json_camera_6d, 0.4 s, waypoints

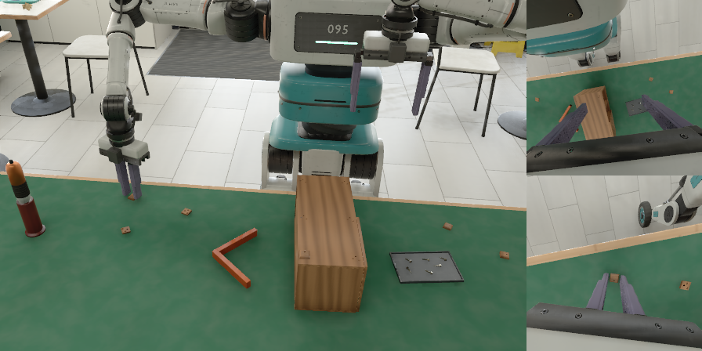R -366 46 1315, -1 82 57, 91 25 -34, 27. L 275 -155 1073, -1 82 57, 99 7 -7, 128. Base. Camera 813, 1 -82 -57
{"right": {"position": [-0.366, 0.046, 1.315], "rotation": [0.421, -0.516, 0.746, 0.907, 0.247, -0.341], "gripper": 0.027}, "left": {"position": [0.275, -0.155, 1.073], "rotation": [0.100, -0.567, 0.818, 0.995, 0.067, -0.075], "gripper": 0.128}, "base": [0.000, 0.000, 0.000]}

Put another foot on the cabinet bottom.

{"right": {"position": [-0.366, 0.054, 1.321], "rotation": [0.421, -0.516, 0.746, 0.907, 0.247, -0.340], "gripper": 0.027}, "left": {"position": [0.275, -0.155, 1.073], "rotation": [0.100, -0.567, 0.818, 0.995, 0.067, -0.075], "gripper": 0.128}, "base": [0.000, 0.000, 0.000]}
